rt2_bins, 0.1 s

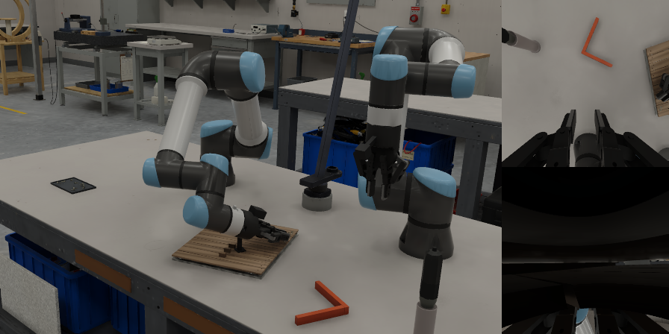R 356 123 45, -86 31 -39, -36 -93 4, 14. L 399 432 271, 1 1 -100, 0 -100 -1, 28. Camera 1555 1042 698, -72 -62 -29, -66 75 3

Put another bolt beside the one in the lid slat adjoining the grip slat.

0 129 126 136 127 128 127 213 128 128 128 128 128 128 172
